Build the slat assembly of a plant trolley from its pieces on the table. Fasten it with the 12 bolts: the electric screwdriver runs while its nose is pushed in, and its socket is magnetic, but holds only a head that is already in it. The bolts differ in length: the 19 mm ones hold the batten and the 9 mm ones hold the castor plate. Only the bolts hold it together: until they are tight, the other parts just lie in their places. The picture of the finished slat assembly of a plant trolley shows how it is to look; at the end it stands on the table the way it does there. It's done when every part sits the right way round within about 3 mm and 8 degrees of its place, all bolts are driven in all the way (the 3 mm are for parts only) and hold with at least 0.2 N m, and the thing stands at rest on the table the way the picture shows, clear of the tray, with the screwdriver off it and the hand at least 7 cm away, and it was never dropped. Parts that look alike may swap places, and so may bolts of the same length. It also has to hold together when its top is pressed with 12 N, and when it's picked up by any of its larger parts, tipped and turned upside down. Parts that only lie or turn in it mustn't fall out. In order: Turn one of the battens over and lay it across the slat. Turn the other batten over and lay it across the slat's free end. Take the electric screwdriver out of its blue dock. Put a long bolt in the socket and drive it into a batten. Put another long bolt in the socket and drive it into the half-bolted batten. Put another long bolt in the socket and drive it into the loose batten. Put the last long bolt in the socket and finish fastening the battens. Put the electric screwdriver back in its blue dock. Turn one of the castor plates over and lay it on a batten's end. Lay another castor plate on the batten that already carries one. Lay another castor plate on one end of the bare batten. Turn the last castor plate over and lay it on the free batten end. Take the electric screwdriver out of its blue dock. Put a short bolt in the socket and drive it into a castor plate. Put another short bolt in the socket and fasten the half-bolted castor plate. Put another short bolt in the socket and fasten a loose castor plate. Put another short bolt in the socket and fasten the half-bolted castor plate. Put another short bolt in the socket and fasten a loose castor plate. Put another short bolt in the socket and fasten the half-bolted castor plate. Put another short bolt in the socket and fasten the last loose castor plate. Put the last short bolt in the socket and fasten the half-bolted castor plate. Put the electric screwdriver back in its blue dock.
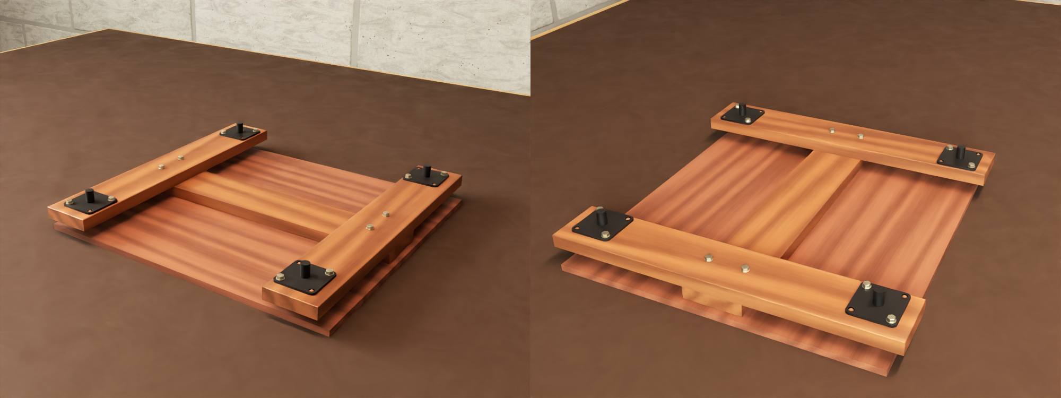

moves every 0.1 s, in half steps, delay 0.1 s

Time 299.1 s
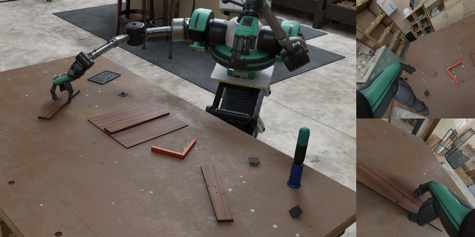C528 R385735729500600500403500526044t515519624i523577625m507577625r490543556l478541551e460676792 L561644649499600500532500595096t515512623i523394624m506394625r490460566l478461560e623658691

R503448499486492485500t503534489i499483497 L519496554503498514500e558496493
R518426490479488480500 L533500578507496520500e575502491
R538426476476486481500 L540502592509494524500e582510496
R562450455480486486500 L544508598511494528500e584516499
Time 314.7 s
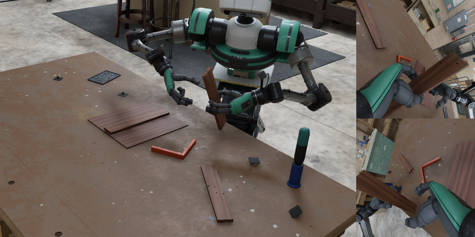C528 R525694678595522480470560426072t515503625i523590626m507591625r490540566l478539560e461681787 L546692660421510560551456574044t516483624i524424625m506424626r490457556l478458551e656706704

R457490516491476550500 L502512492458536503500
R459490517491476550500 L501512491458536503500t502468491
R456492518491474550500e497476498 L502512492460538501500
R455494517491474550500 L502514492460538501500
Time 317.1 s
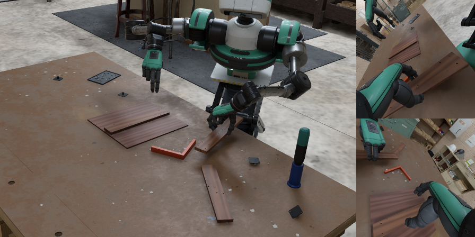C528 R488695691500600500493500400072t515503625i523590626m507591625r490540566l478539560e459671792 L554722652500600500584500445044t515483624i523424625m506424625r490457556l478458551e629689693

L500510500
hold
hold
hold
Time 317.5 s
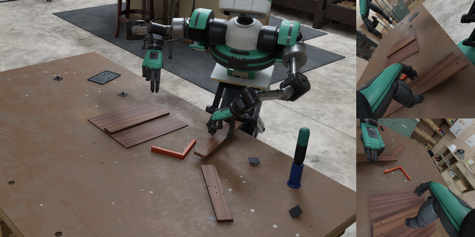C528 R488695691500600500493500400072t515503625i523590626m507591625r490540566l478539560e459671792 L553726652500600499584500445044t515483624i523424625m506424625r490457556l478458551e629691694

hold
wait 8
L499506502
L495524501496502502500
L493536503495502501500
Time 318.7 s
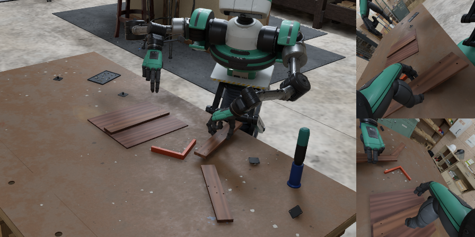C528 R488695691500600500493500400072t515503625i523590626m507591625r490540566l478539560e459671792 L553727652500600499584500446044t515483624i523424625m506424625r490457556l478458551e629691694

L495532504495502501500
L496524502496500502500
L499520502
L500514500
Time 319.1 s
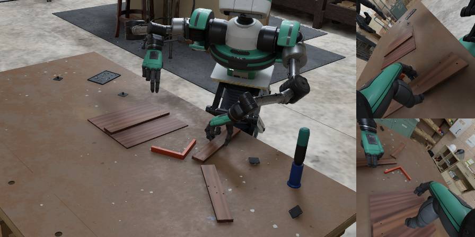C528 R488695691500600500493500400072t515503625i523590626m507591625r490540566l478539560e459671792 L552734652498600496583499445044t515483624i523424625m506424625r490457556l478458551e629694695

hold
hold
hold
hold
hold
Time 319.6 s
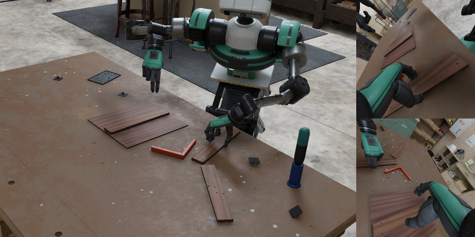C528 R488695691500600500493500400072t515503625i523590626m507591625r490540566l478539560e459671792 L552735652497600496583500445044t515484624i524424625m506424625r490457556l478458551e629695695

Lt501479495i499510498m500511497
L502504501t500495500i500502500m500503500
L501504503t500501500i500499500m500499500
Lt500501500i500498500m500498500
Lt500501500i500497500m500498500
Lt500501500i500496501m500497500
Lt500506500i500491501m500494500r500501502l500501501
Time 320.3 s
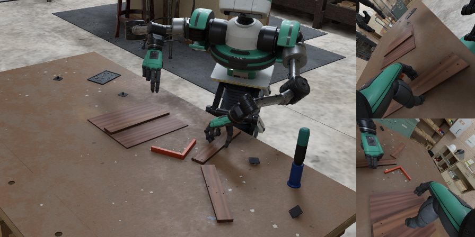C528 R488695691500600500493500400072t515503625i523590626m507591625r490540566l478539560e459671791 L552735652498600496583500445049t515486624i523423625m506422626r490457556l478458551e629695695

Lt500512500i500484500m500487500r500502506l500501504
Lt500511500i500478499m500488500r500503507l500501504
Li501479499m500493500r500502506l500501505
Lt500502500i501486498r500500504l500501504
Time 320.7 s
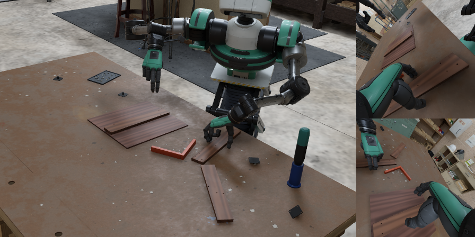C528 R488695691500600500493500400072t515503625i523590626m507591625r490540566l478539560e459671791 L552735652497600496583500445071t515496625i523411626m506411626r490459561l478459554e630695695

Li500502500m500497500r500500503l501501504
Li500509501
Lt500499500i500509501m500496500
hold
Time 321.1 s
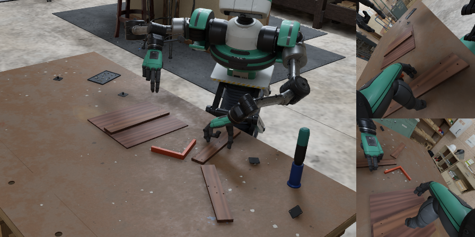C528 R488695691500600500493500400072t515503625i523590626m507591625r490540566l478539560e459671792 L552735652497600496583500445075t515498625i524405625m506411625r490460566l479461559e630695695

Li500503500m500496500
hold
Li500503501
Lm500498501
Li500504501m500499501
Lm500502500
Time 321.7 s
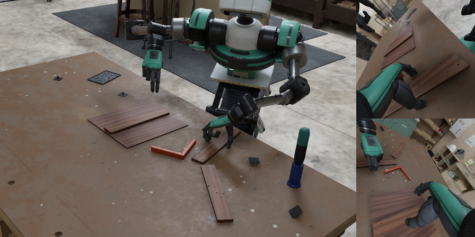C528 R488695691500600500493500400072t515503625i523590626m507591625r490540566l478539560e459671792 L552735652497600496583500445075t515498625i524408626m506408625r490460566l479461559e629695695

hold
Li500503500m500503500
Lm500501500
hold
Li500504500
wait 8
Li499502500
hold
hold
Li500502500
hold
hold
hold
hold
hold
hold
Li500501501
hold
hold
Li500501500
hold
hold
hold
hold
hold
hold
hold
Li501500500
hold
hold
hold
hold
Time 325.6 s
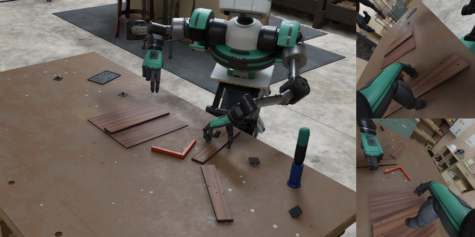C528 R488695691500600500493500400072t515503625i523590626m507591625r490540566l478539560e459671792 L552735652497600496583500445074t515498625i524409625m506409625r490460566l479461559e629695695

Li500500499
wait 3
Li500500501
hold
hold
R503502499500498500500 L500500500
R518508490500492500500e502498489 L498478499
R537514478500484500500 L501454498
R554522465500474500500 L519436495500488500500
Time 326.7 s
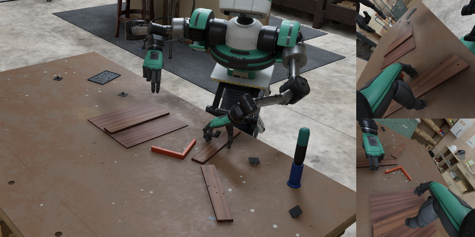C528 R489696691500600500496500400072t515503625i523590626m507591625r490540566l478539560e459671791 L552733652498600496583500445074t515498625i524409626m506409625r490460566l479461559e629694695

R566534456500468500500t500501500i500501500m500499500 L545436495500474500500
R576534448500466500500t500505500i500499500m500497500r500500499l501500499 L569446490500460500500e590504498
R579532447498464499500t501510500i500496500m500495499r500500497l501500497 L585458486502450501500
R575534449498464499500t500499500i500500499m500501500r500500501l501500500e523516434 L592464483504446500500
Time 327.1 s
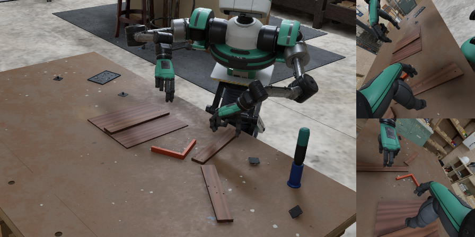C528 R500701683500600500514500401072t515503625i523591626m507590625r490540566l478539560e462674779 L558722651498600495590500456074t515498625i524409626m506409625r490460566l479461559e640692694

R569536451498464499500t500495500i500502500l500500501 L589462484503446499500
R571536452498464499500r500500502 L587464483502446501500
R574538451500464500500 L588466481502446501500
R578538449499464502500 L589468484502446501500
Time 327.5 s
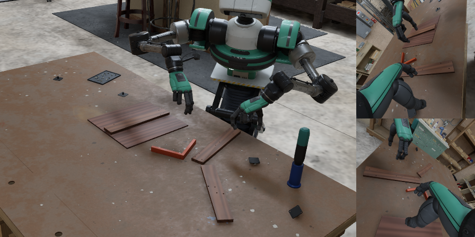C528 R516708672500600500540500408071t515504625i523591625m507590625r490540566l479539559e468678765 L576714648499600496600500493074t515498625i524409626m506409625r490460566l479461559e661693698

R579536447497464501500 L589468488503446499500
R579534447498464499500 L591466489503446499500e574472535
R579532447498464499500 L591462489502446501500
R574530451498466499500 L592462490502446501500
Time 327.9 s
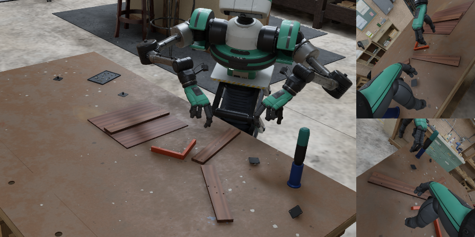C528 R535717660500600500565500424073t515503625i523591626m507591625r490540566l479539559e479683750 L598706644500600498593501537074t515498625i524409626m506409625r490460566l479461559e677689705

R565530457498468499500 L591464489503446499500
R549522469498476499500e551500461 L587466487503448499500
R534516478497484501500 L583470487502452501500
R516506489497492501500 L565478492502462501500
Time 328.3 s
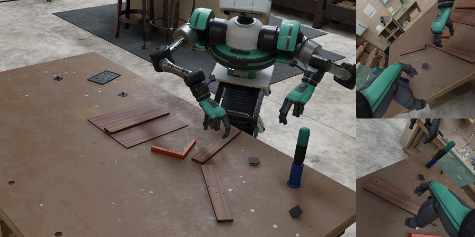C528 R549723651500600501581500441073t515503625i523591626m507591625r490540566l479539559e493684739 L617698642500600499571501570074t515498625i524409626m506409625r490460566l479461559e689683714

R504502498 L544484496501474498500
R497500501500500500500 L520492498501486498500
L505496499
hold
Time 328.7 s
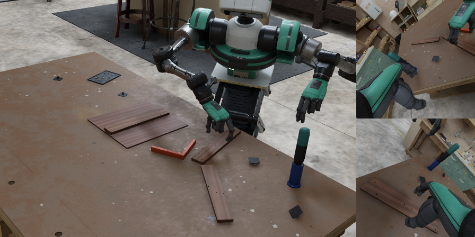C528 R550724650500600500583500444073t515503625i523591626m507591625r490540566l479539559e496684737 L627695641499600499555501583074t515498625i524409626m506409625r490460566l479461559e694679718

hold
hold
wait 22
R500502500
R500518500
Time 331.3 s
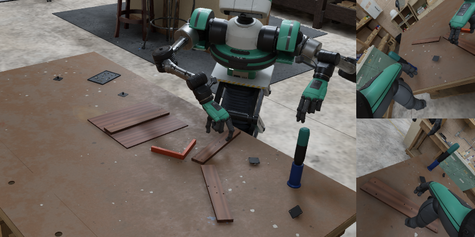C528 R550724650500600500583500444073t515503625i523591626m507591625r490540566l479539559e496684737 L627695641500600500555501583074t515498625i524409626m506409625r490460566l479461559e694679718

R501534498
R501542498
R500538500502500501500
R500532500
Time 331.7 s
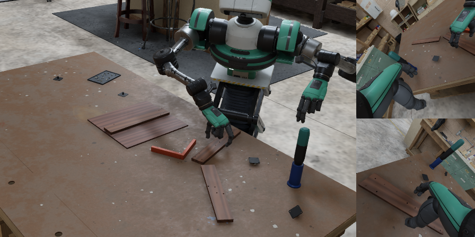C528 R550731649500600500583500444073t515503625i523591626m507591625r490540566l479539559e497687737 L627695641500600500555501583074t515498625i524409626m506409625r490460566l479461559e694679718

R501522498
R501514498
hold
Rm499502501
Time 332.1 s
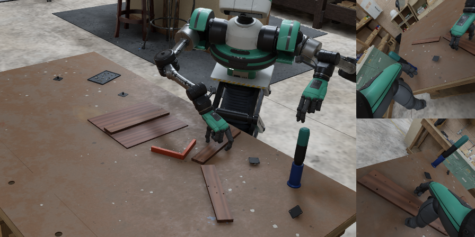C528 R551735649500600500583500444072t515503625i523591626m507590625r490540566l479539559e498689737 L627695641500600499555501583074t515498625i524409626m506409625r490460566l479461559e694679718

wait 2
Rt500503500i500498500m500496501
R497504501t500508500i500492500m500491500
Rt500511500i500490500m500488500
Rt500510500i500490500m500488500
Rt500510500i500489500m500488500
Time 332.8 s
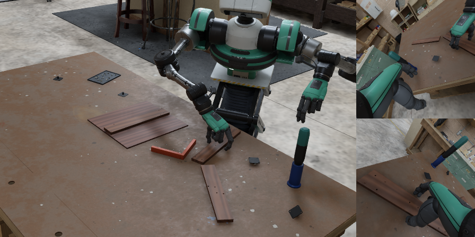C528 R551735649500600500583500444060t515509625i523584626m507584625r490540566l479539559e498689737 L627695641500600500555501583074t515498625i524409626m506409625r490460566l479461559e694679718

Rt500510500i500488500m500488500
Rt500510500i500487500
Rt500504499i500497499m500498499
Rt501512498i500495498m499495498r500500497l500500498
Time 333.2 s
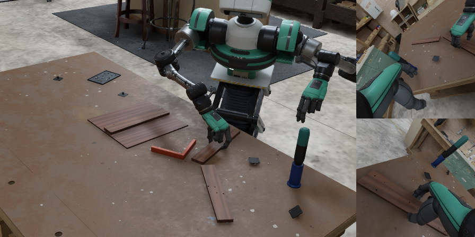C528 R551734649500600500583500444040t515517625i524572626m507572626r490540566l479539559e498689737 L627695641500600499555501583074t515498625i524409626m506409625r490460566l479461559e694679718

Rt501521495i499491497m499492496
Ri499490498m499491497r500500497l501500497
Rt502522495i499488498m500488497r500500497
Rr500500497l501500497
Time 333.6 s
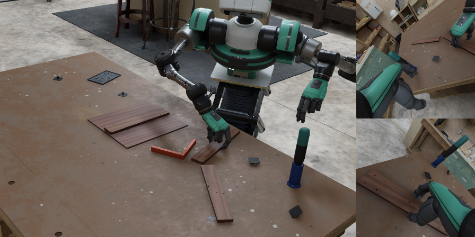C528 R551735649500600500583500444038t515519624i524572625m506572625r490540563l479539557e498689737 L627695641500600499555501583074t515498625i524409626m506409625r490460566l479461559e694679718

Rr500500497
Rr500500497l500500498
Rr500501497l500500498
hold
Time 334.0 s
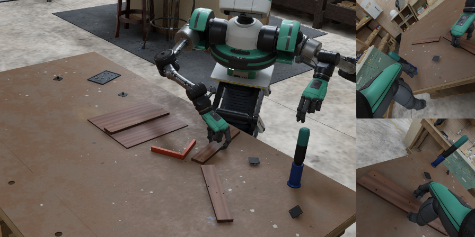C528 R551735649500600500583500444038t515518624i524571625m506572625r490540560l480539554e498689737 L627695641500600499555501583074t515498625i524409626m506409625r490460566l479461559e694679718

Rr500501498l500501499
Rl500501499
Rr500501499
Rl500501499
Rr499501499
Rr499501499
Rl499501499
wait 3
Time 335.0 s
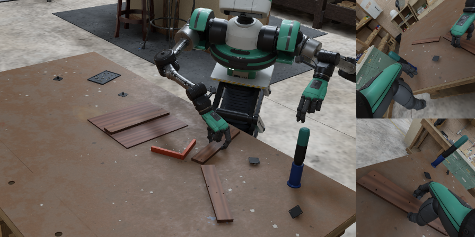C528 R551735649500600500583500444038t515518624i524571625m506572625r490543556l478542550e498689737 L627695641500600499555501583074t515498625i524409626m506409625r490460566l479461559e694679718

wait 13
R499492502
R496468502
R482444503500508500500
R457436505500520500500e459470517
R428448511500534500500
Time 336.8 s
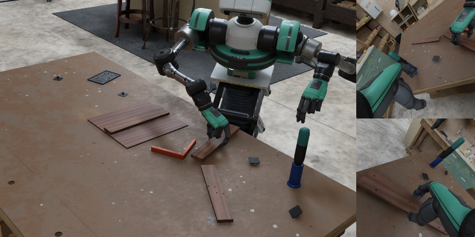C528 R549729649500600500582501442038t515518624i524571626m507572626r490543556l478542550e496687738 L627695640500600500555501583074t515498625i524409626m506409625r490460566l479461559e694679718

R409470515500542500500i498488497
R397484515500546500500
R394488513500548500500
R392486510500550500500e452486548
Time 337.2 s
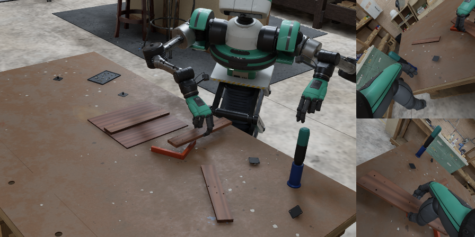C528 R531722652500600500562500422038t515518624i524571625m507572626r490543556l478542550e483683746 L627695641500600500555501583074t515498625i524409626m506409625r490460566l479461559e694679718

R391486507500550500500
R393484503500548500500
R396488505500548500500
R395488507499548502500
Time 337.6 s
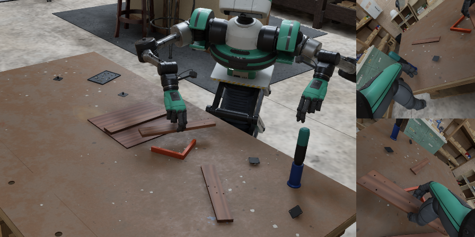C528 R509719653500600500530500405038t515518624i524571625m507572626r490543556l478542550e475681755 L627695641500600499555501583074t515498625i524409626m506409625r490460566l479461559e694679718

R394490509501550503500e478484529
R395488512502550501500
R396488514500548500500
R396488514499548502500
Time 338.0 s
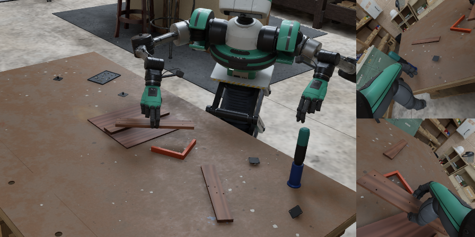C528 R486717655500600500494500400038t515518624i524571625m507572626r490543556l478542550e470678761 L627695641500600500555501583074t515498625i524409626m506409625r490460566l479461559e694679718

R395490512499548502500
R393490511500548500500
R393494511500550500500e498486499
R394490509502550501500i499489497
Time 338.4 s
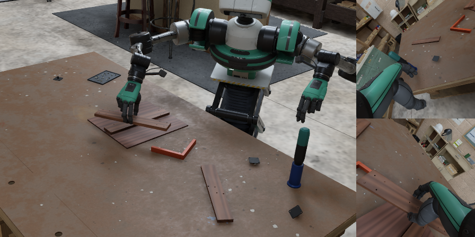C528 R467715657500600499464499407038t515518624i524571625m507572626r490543556l478542550e468677764 L627695641500600499555501583074t515498625i524409626m506409625r490460566l479461559e694679718

R395484507501548503500
R411498505499542502500
R430528504499534502500
R457548502500522500500m500488496
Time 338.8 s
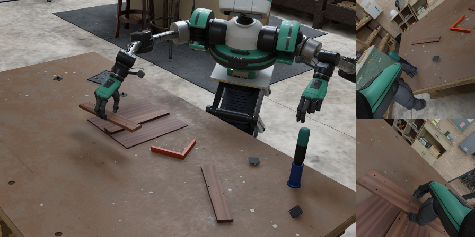C528 R442713659500600500431500427038t515518624i524571625m507572626r490543556l478542550e469675761 L627695641500600499555501583074t515498625i524409626m506409625r490460566l479461559e694679718

R481550500
R497534498501502503500
hold
R502500501i498489498
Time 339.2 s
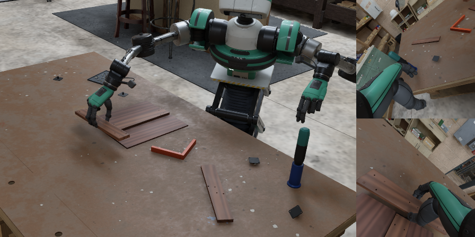C528 R436723659500600500424500435038t515518624i524571625m507572626r490543556l478542550e471678759 L627695641500600500555501583074t515498625i524409626m506409625r490460566l479461559e694679718

hold
hold
hold
hold
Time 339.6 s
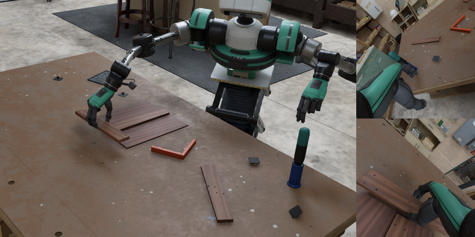C528 R436723659499600500424500435038t515518624i523571625m507572626r490543556l478542550e471678759 L627695641500600499555501583074t515498625i524409626m506409625r490460566l479461559e694679718

hold
hold
Rm499488495
hold
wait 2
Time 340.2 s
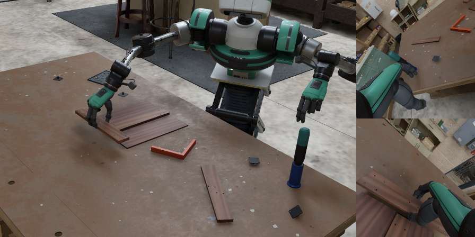C528 R436723659499600500424500434038t515518624i523571626m507572625r490543556l478542550e471678759 L627695641500600500555501583074t515498625i524409626m506409625r490460566l479461559e694679718

hold
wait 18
R514502511
R531506526499502502500
R542510539e476502548
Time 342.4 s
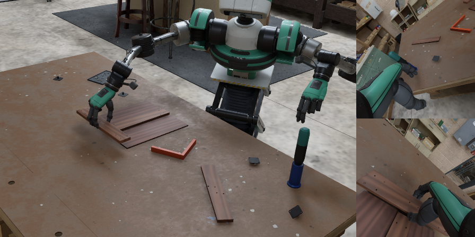C528 R438724660499600500424499435038t515518624i523571626m507572625r490543556l478542550e470678760 L627695641500600500555501583074t515498625i524409626m506409625r490460566l479461559e694679718

R546512544501502503500
R536516533
R519524519
R506520506
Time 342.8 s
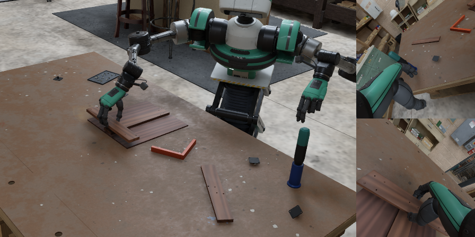C528 R446727668497600500424497436038t515518624i523571626m507572625r490543556l478542550e466679769 L627695641500600499555501583074t515498625i524409626m506409625r490460566l479461559e694679718

hold
hold
hold
hold
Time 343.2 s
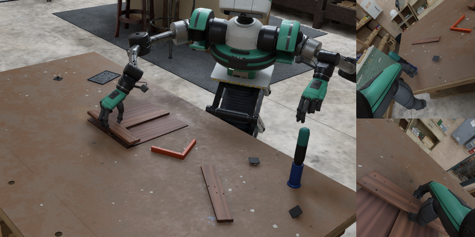C528 R447729668497600500424498436038t515518624i523571626m507572625r490543556l478542550e466680770 L627695641500600500555501583074t515498625i524409626m506409625r490460566l479461559e694679718

hold
Rt501522495
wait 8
R500500500
R500504500
R502504501
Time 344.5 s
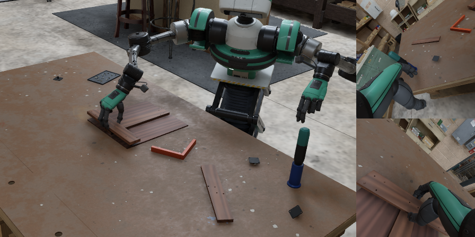C528 R447729668497600500424498435038t515518624i523571626m507572625r490543556l478542550e466680770 L627695641500600500555501583074t515498625i524409626m506409625r490460566l479461559e694679718

hold
R501498503
R501498503
hold
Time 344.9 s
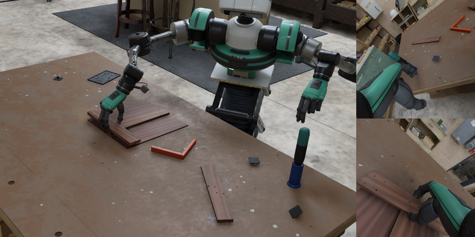C528 R447730668497600500424498435038t515518624i523571626m507572625r490543556l478542550e466680770 L627695641500600500555501583074t515498625i524409626m506409625r490460566l479461559e694679718

R499500502
R497500501
hold
R500500500
R502500501
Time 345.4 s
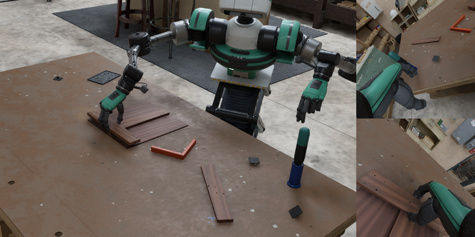C528 R446730668497600500424498435038t515518624i523571626m507572625r490543556l478542550e466680770 L627695641500600500555501583074t515498625i524409626m506409625r490460566l479461559e694679718

hold
Ri500489497
hold
hold
hold
Ri498489498
hold
hold
Rt502521495
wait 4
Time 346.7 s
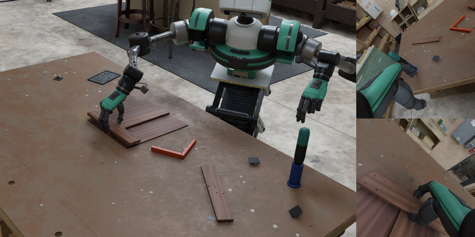C528 R447730668497600500424498435039t515518624i524571626m507572625r490543556l478542550e466680770 L627695641500600500555501583074t515498625i524409626m506409625r490460566l479461559e694679718

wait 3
Rt501511499i500494499m499493498
Rt500501500i500499500m500499500
Rt500499500i500501500m500501500
Rt500499500i500502500m500502500
Rt500498500i500502500m500502500
Rt500498500i500502500m500503500
Rt500493500i500509500m500509500r500499504l500499503
